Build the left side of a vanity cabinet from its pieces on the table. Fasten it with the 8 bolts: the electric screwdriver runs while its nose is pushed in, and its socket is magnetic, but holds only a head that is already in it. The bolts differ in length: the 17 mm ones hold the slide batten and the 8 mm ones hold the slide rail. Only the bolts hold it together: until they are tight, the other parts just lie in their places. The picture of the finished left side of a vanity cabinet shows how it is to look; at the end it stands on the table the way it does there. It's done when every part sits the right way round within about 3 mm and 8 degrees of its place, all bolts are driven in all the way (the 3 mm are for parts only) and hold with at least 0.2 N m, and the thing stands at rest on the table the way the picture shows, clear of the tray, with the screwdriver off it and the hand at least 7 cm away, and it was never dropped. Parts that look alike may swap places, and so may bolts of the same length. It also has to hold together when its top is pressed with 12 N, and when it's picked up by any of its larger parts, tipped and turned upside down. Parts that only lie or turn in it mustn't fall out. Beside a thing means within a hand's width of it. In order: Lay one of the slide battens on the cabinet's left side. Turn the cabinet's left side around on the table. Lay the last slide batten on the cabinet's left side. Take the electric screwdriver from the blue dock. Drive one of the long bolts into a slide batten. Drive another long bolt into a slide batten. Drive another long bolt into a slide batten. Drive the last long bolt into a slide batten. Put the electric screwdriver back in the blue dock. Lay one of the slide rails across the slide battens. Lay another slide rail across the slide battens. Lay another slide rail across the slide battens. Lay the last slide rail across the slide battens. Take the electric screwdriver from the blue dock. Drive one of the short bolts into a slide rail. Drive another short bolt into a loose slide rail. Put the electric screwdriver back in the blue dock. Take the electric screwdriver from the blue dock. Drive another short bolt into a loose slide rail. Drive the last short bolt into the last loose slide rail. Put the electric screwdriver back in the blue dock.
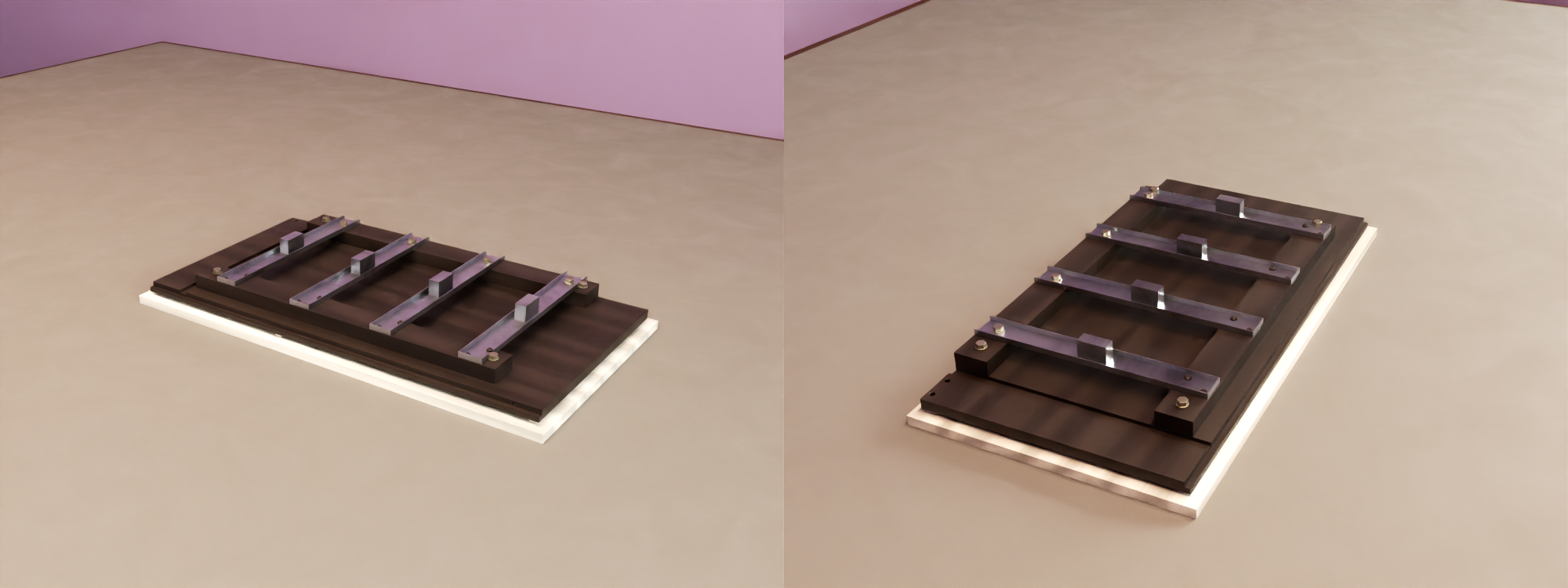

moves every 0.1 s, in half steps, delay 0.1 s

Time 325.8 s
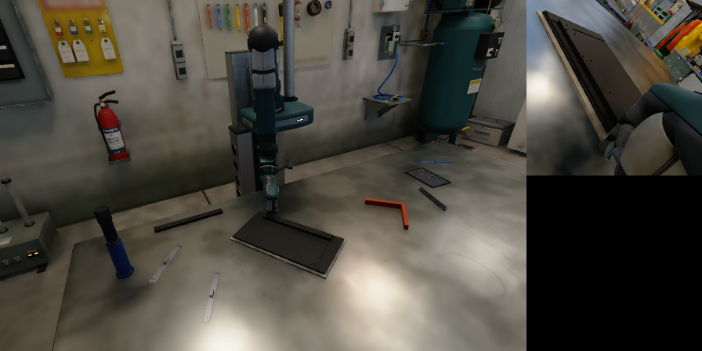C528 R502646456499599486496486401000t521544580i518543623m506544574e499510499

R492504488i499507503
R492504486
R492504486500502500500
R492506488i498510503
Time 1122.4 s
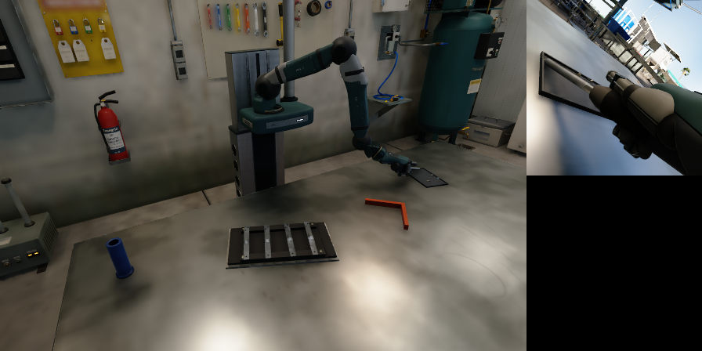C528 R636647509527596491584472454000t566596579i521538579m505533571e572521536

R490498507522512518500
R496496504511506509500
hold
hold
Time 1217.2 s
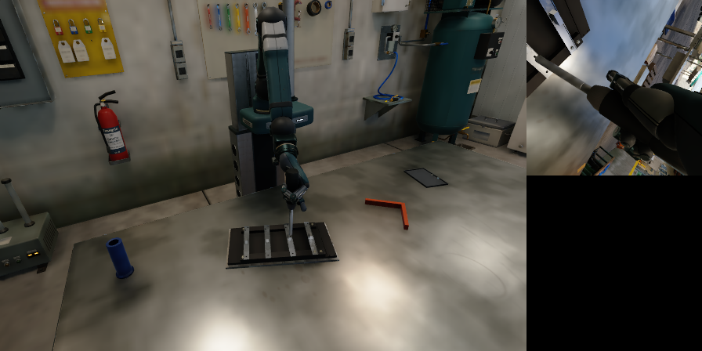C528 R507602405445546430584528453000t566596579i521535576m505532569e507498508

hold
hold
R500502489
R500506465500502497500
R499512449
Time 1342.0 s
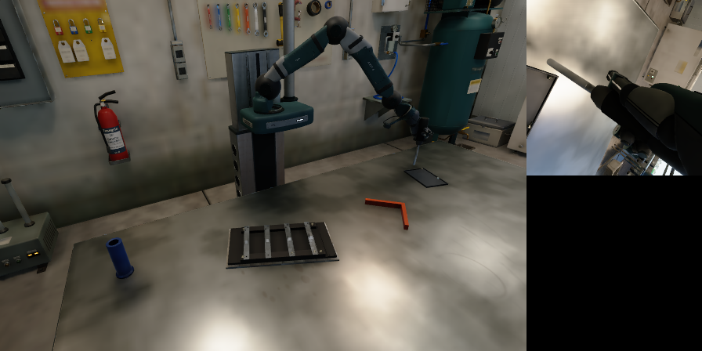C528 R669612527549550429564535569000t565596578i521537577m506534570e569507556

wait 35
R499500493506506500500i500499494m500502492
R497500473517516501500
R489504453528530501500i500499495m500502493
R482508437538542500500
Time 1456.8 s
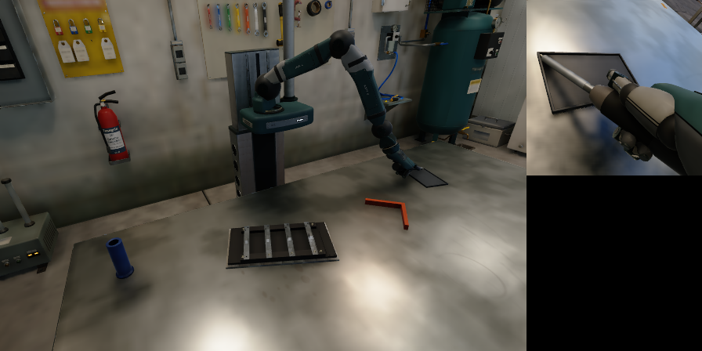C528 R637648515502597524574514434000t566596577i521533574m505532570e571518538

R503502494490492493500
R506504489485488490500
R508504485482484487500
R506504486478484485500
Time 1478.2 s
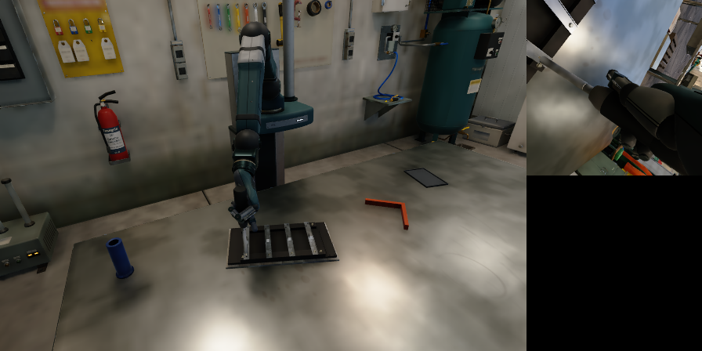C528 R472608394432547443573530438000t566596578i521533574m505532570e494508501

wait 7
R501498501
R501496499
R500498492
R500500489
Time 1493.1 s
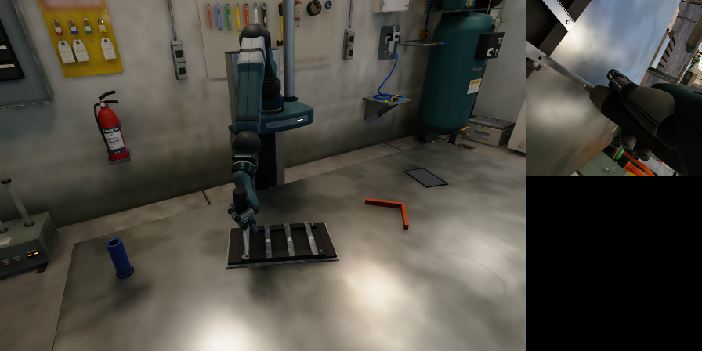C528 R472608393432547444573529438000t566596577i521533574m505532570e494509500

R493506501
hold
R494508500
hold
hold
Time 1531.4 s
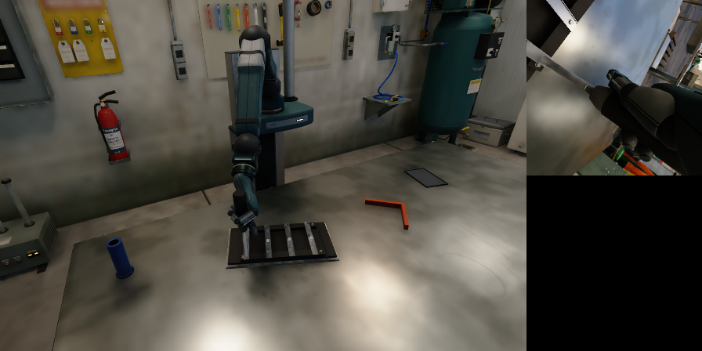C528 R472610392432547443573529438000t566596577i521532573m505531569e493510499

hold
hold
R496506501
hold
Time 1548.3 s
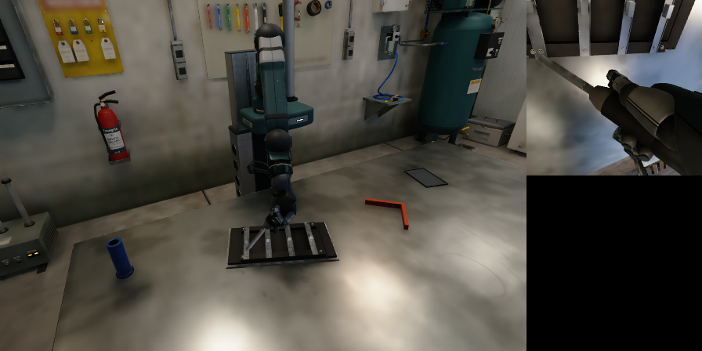C528 R500608389458526413561579493000t566596578i521532574m505531570e505509499

R501450501
R500420500
R493404498500502497500
R465414489499512493500
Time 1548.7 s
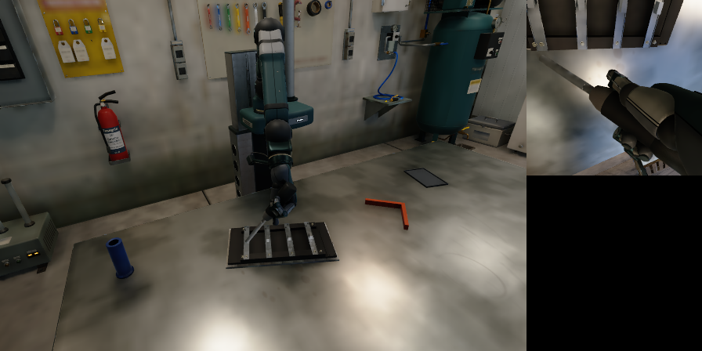C528 R500594390457526413561579493000t566596578i521532574m505531570e505502505

R434436479498520489500
R413464474496526484500
R402480477495530483500
R395488481495532483500
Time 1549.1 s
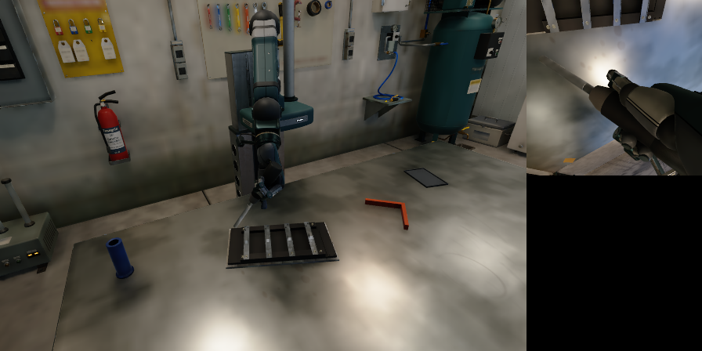C528 R483585385445528421566572479000t566596578i521532574m505531570e499501506

R389488486493532484500
R387490490492532483500
R388490495492532483500
R385492500493532484500
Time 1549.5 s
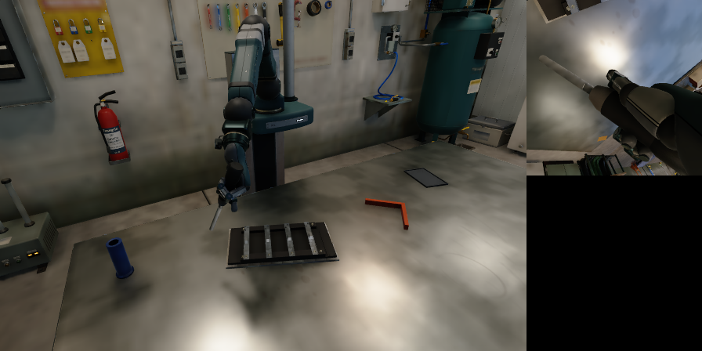C528 R463584383433531432568563462000t566596578i521532574m505531570e491504504

R382490503492530486500
R385490506491530484500
R389492507491530484500
R393494515491530484500
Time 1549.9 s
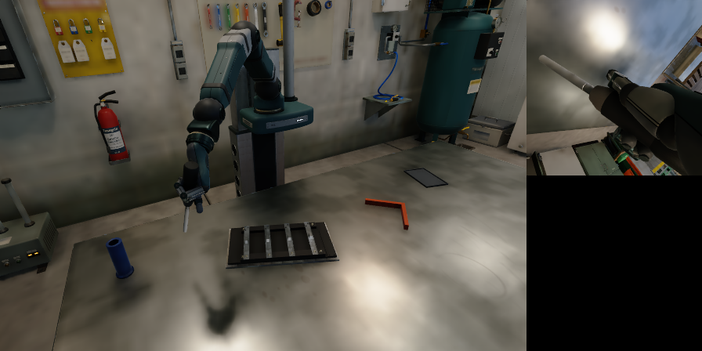C528 R436582385423536448563551442000t566596578i521532574m505531570e482508503

R395496522488530484500
R396494526488530484500
R397496530489528485500
R400498530489528485500
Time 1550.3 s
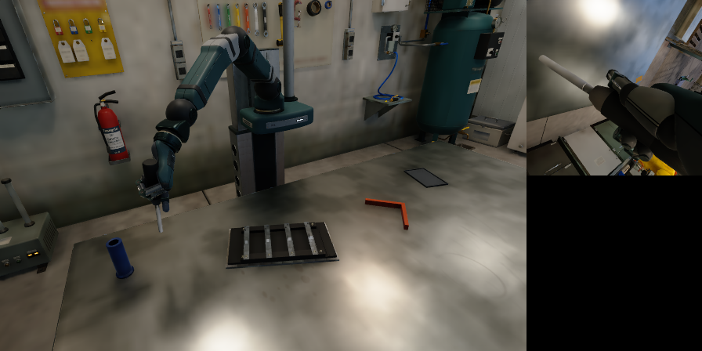C528 R413582390417542462554539425000t566596578i521532574m505531570e473511504

R407498529488526487500
R427500527490520490500
R448500524493514493500
R473498512496508496500
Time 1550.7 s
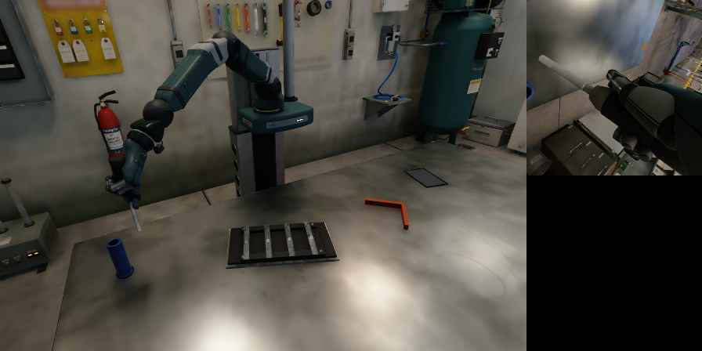C528 R399582396416545471545530416000t566596578i521532574m505531570e467513506

hold
R500498500
hold
hold
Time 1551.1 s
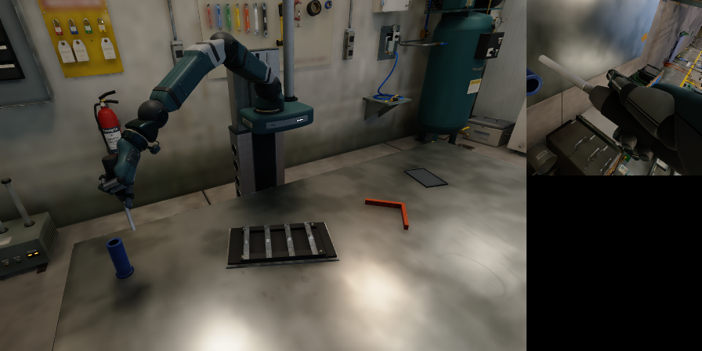C528 R396582397416546472544528415000t566596578i521532574m505531570e467513506

hold
R503498500
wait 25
R489498497
R468498492501504499500
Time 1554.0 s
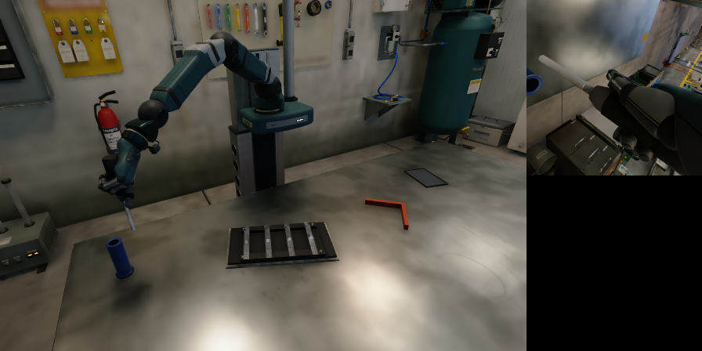C528 R394582396415546473543529414000t566596578i521532574m505531570e466514506

R445502485501506499500
R433506481500506500500
R444516484500506500500
R472528493
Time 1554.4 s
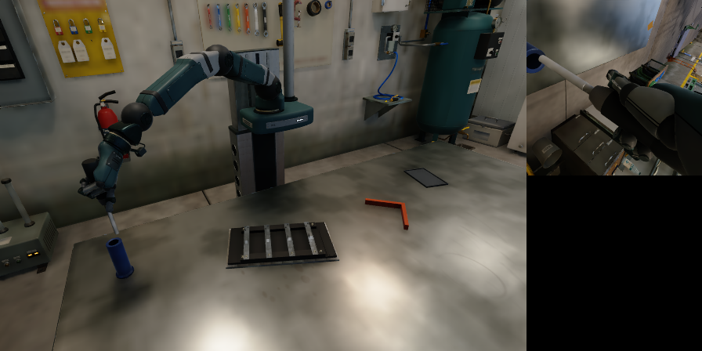C528 R382584393415546477540529413000t566596578i521532574m505531570e460526502

R493526501
R503512503
hold
hold
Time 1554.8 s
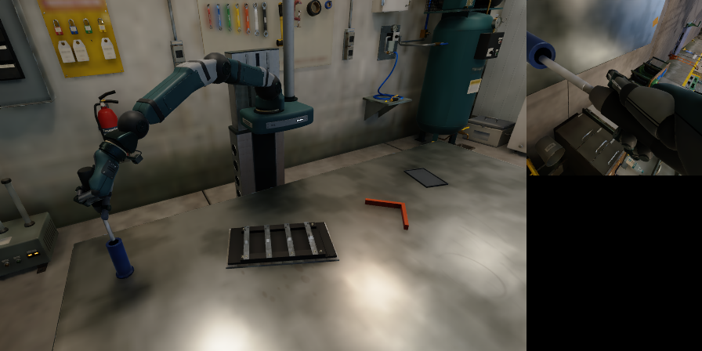C528 R382587394414546477539529413000t566596578i521532574m505531570e460528502

R503498500499500499500
hold
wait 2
R501502499
R501506499
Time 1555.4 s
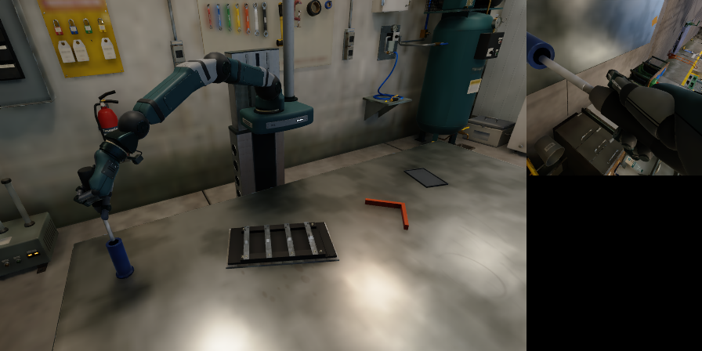C528 R382587394414546476539528412000t566596578i521532574m505531570e460528502

R501510499
R501510499
R503510497
R503510497
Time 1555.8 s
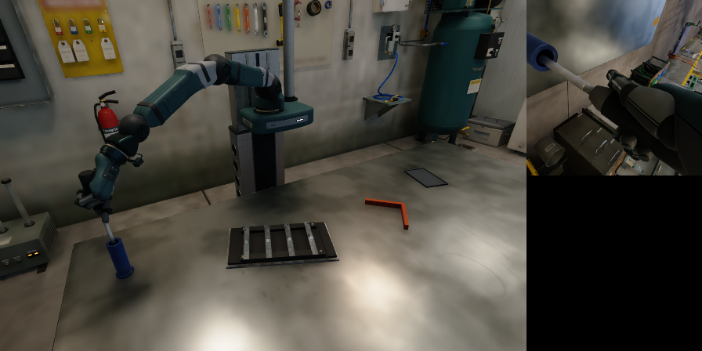C528 R382590393414546476539528412000t566596578i521532574m505531570e459530501

R501508499
hold
R503500500
hold
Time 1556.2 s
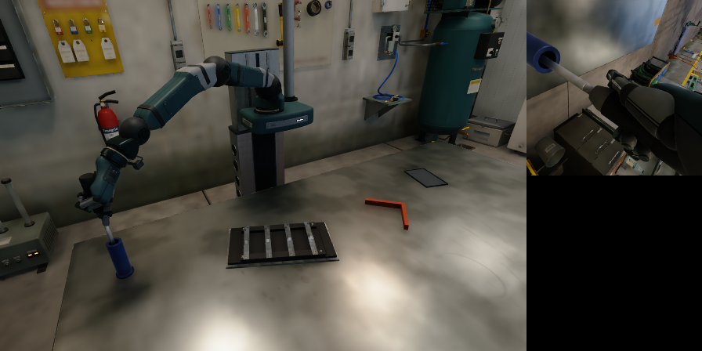C528 R382591393414546476539528412000t566596578i521532574m505531570e459531501

hold
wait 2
R503512500
R503530500
R503544500
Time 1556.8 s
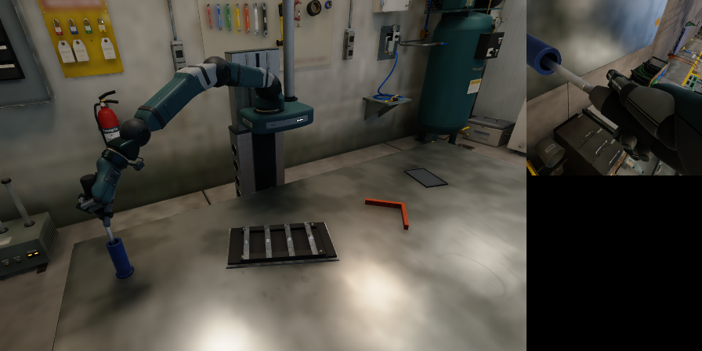C528 R382594393414546476539528412000t566596578i521532574m505531570e459532500

R503548500
R504548502
R506552500
R504546499
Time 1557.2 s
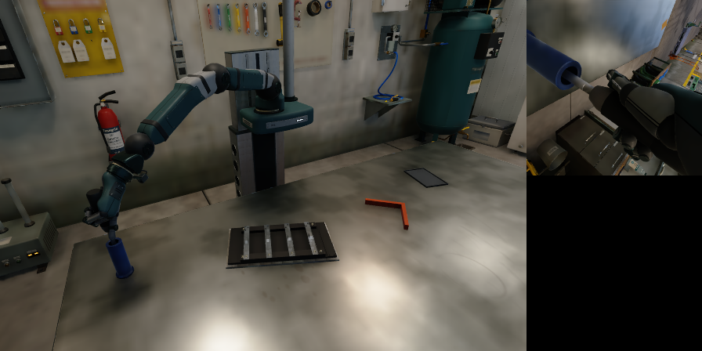C528 R382606393414546476539528412000t566596578i521532574m505531570e458538499

R504536499
R503522500
R501514499
R501512499
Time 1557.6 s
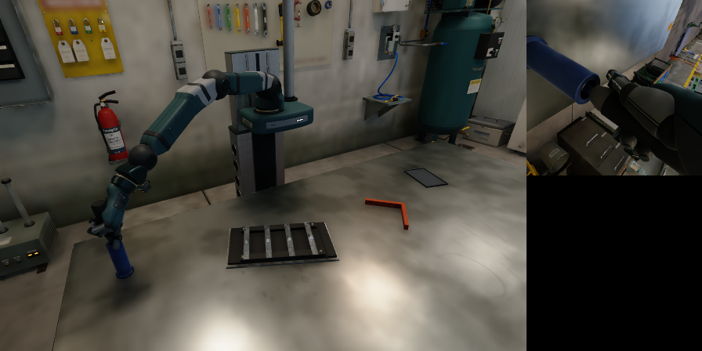C528 R382611393414546476539528412000t566596578i521532574m505531570e458542498

R501512499
R503506500
hold
hold
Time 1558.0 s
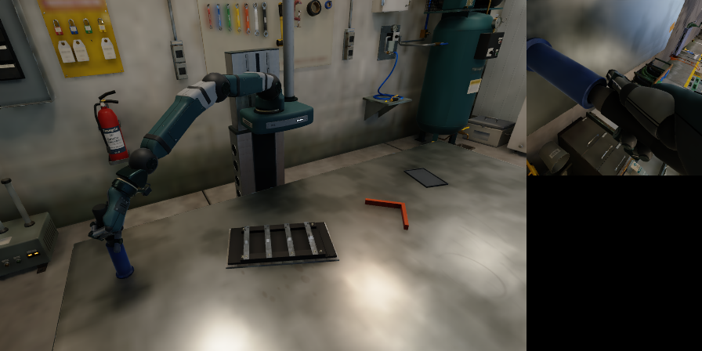C528 R382613393414546476539528412000t566596578i521532574m505531570e458543498

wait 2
R501500499500500500500i500501495m501502494
Ri500508509m501508510
Ri501529526m500528532
Rt498500502i502542529m500545536
R500500500i502541519m500543527
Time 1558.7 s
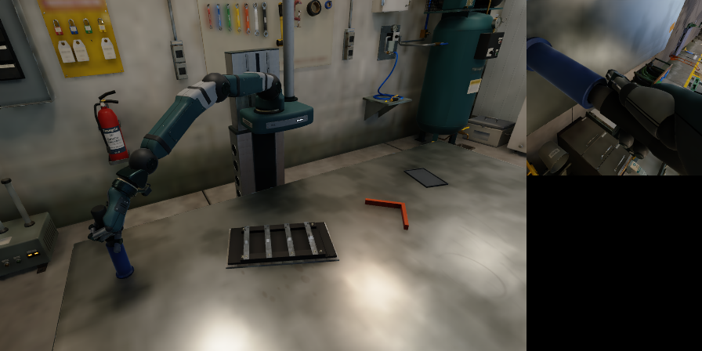C528 R383613393414546476540528413000t566595579i521547592m505545591e458543498

Rt498501501i501526508m500527512
Ri500511502m500514505
Ri500503501
hold
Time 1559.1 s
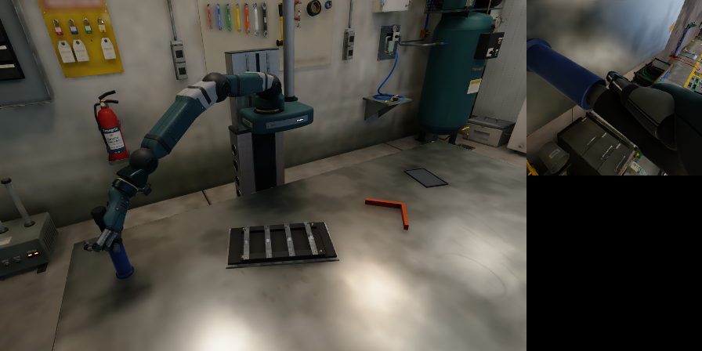C528 R383613393414546476539528413000t565596580i523581605m505582611e458543498

Rm500501500
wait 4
Rt498500501
R510498499500498500500
R526498495500496500500
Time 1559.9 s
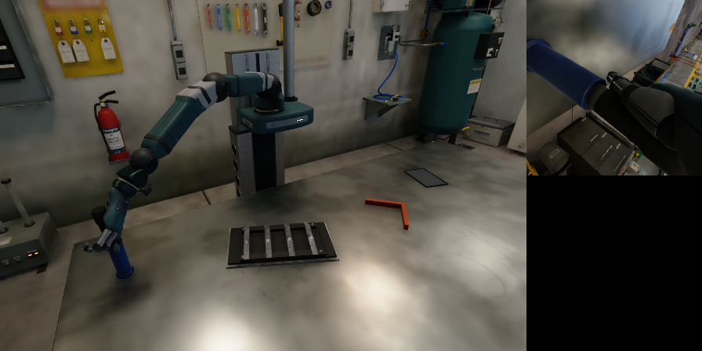C528 R384613393415546475540528413000t563596580i523581605m505584611e458543498

R536498489504494502500t500499500
R537498484508490503500t501500500
R542494477514486506500t502500499
R548492475518482508500
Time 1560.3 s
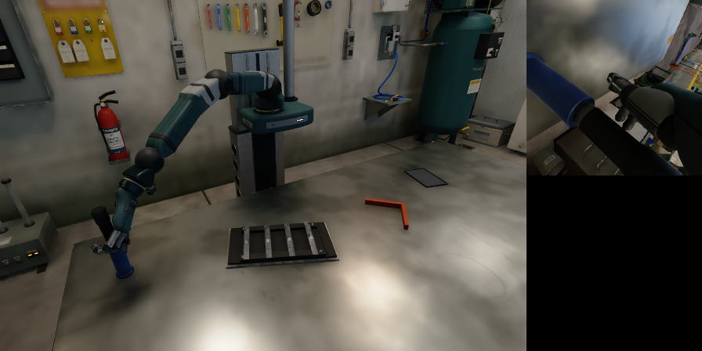C528 R392612389415545471546536419000t564596580i523581605m505584611e461541497

R561494484517482506500
R575498501513484505500
R572498512506488503500
R558500512503492500500
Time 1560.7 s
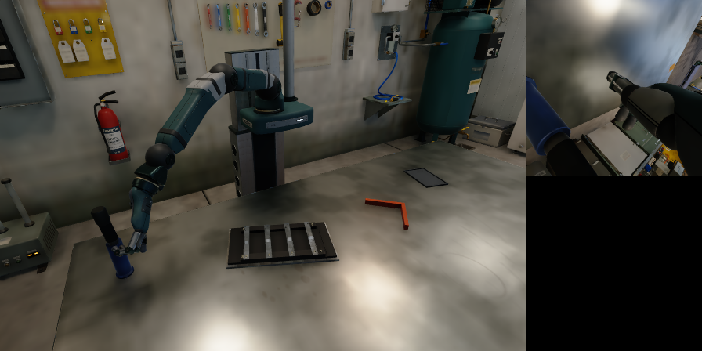C528 R405611388417544466553543427000t565596579i523581605m505584611e467533496

R534502507
hold
R503500500500500500500
hold
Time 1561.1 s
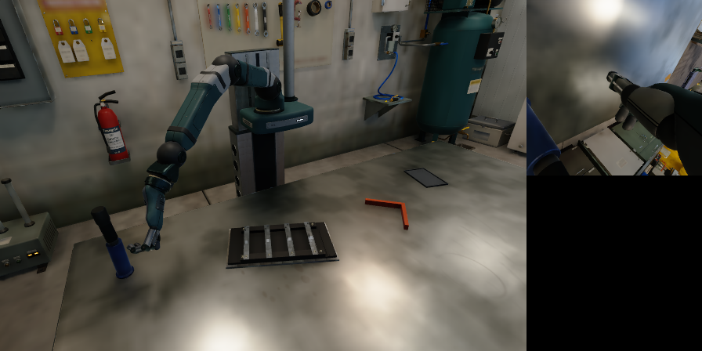C528 R409611389418545465554543428000t565596579i523581605m505584611e468530496

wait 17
R500492500
R500472497
R503446497
R510422499499502496500
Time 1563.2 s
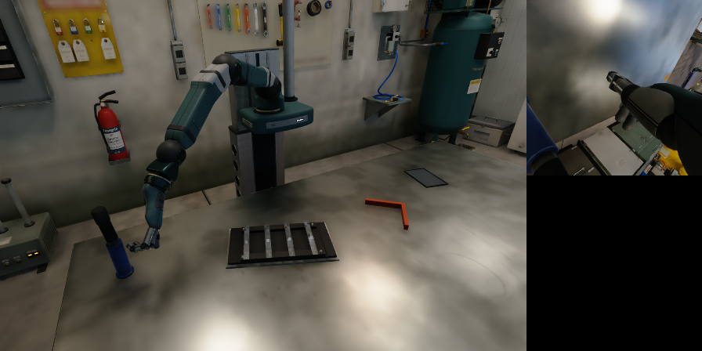C528 R409606388418545465554543428000t565596579i523581605m505584611e469527497

R530422502499504490500
R561450509496508481500
R586480513495512474500
R599492515494514470500
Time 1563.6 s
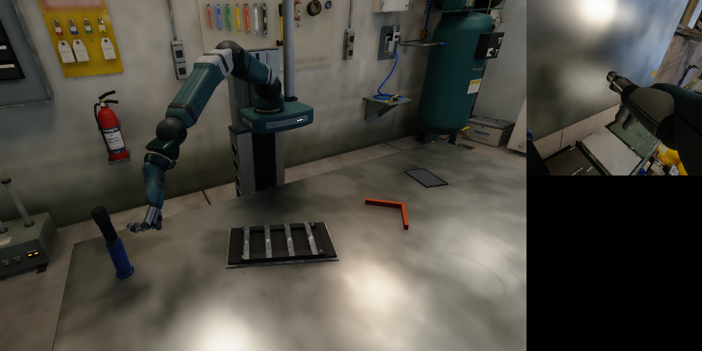C528 R418595390421552467555536425000t565596579i523581605m505584611e474516501

R600494519495514469500
R595498523498514469500
R593500523498516469500
R594500525498516469500
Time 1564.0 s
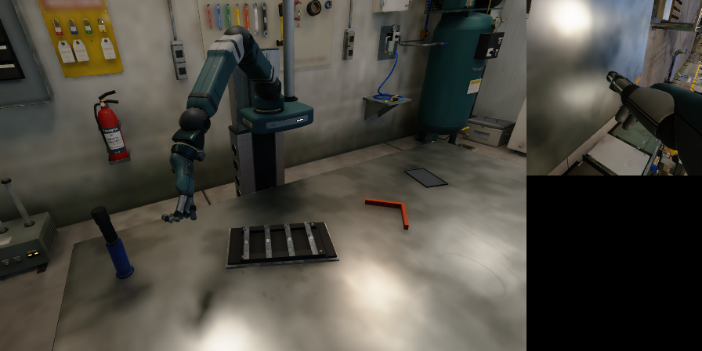C528 R441595395433569473553520417000t565596579i523581605m505584611e482507504

R594498527498516469500
R594498530500518467500
R594498533500518467500
R592498537501518469500
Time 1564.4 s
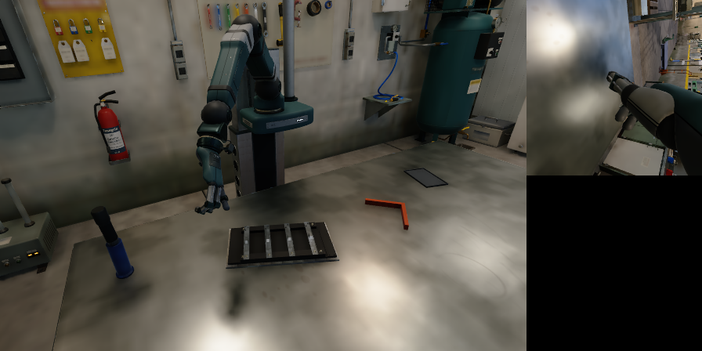C528 R461595401447582480545507411000t565596579i523581605m505584611e489500508

R592496540503518468500
R589496546504520469500
R587498550504520469500
R584502553504522469500
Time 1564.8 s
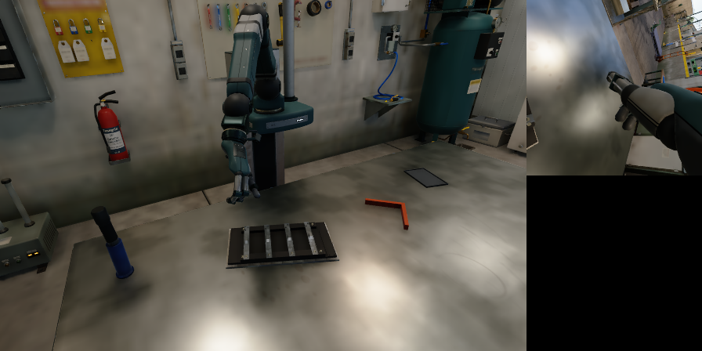C528 R480595411465593487533500405000t565596579i523581605m505584611e495493514

R583504554505522468500
R579500555507524469500
R574496556507524469500
R571494559507524472500
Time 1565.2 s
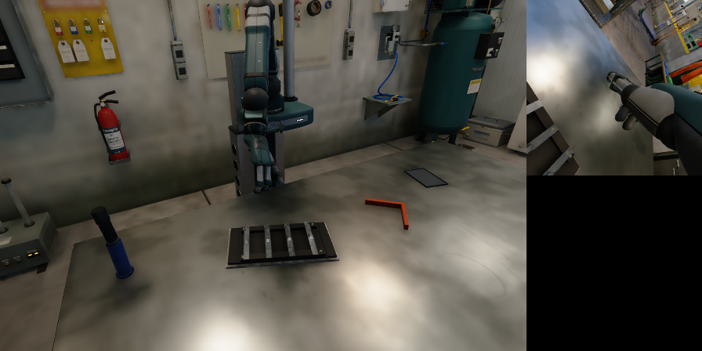C528 R495596421482598494518497402000t565596579i523581605m505584611e500487521

R565496555507522475500
R551498543506516480500
R534500528505512487500
R516502515
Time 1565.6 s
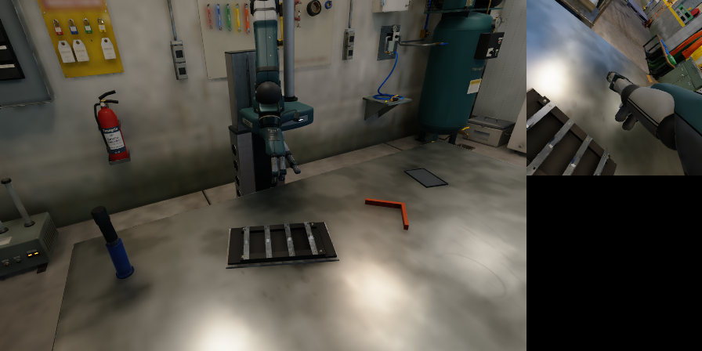C528 R508595432499600499503499400000t565596579i523581605m505584611e503484527

R506502503501502499500
R501500499
hold
R500498500500500500500
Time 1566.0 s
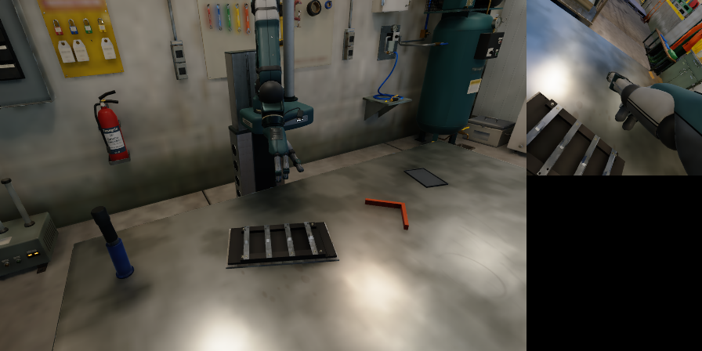C528 R509595433500600500502500400000t565596579i523581605m505584611e503484527

hold
R500500500
hold
hold
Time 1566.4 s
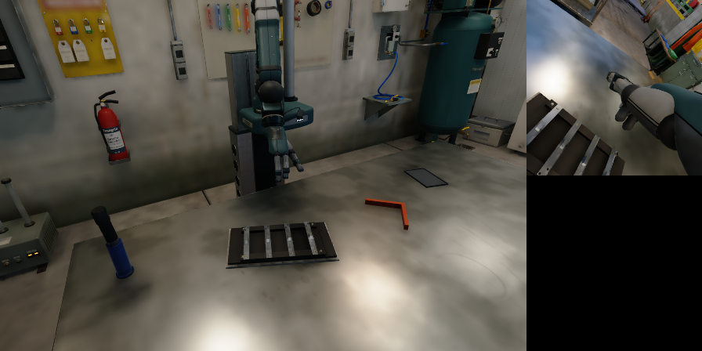C528 R509595433500600500502500400000t565596579i523581605m505584611e503484527

hold
hold
hold
hold
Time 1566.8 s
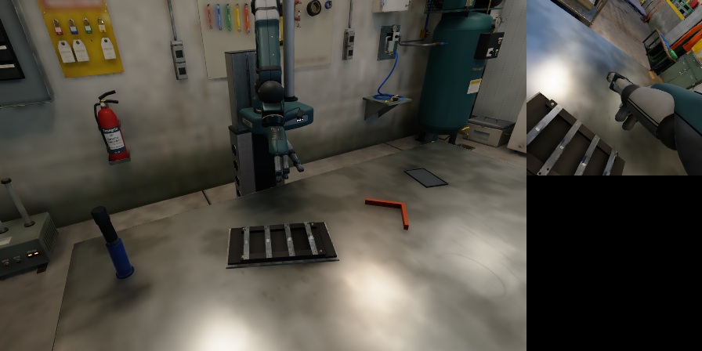C528 R509595433500600500502500400000t565596579i523581605m505584611e503484527

hold
hold
hold
hold
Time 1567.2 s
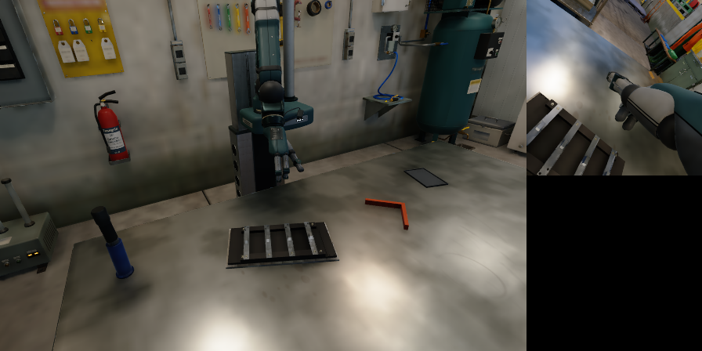C528 R509595433500600500502500400000t565596579i523581605m505584611e503484527

done
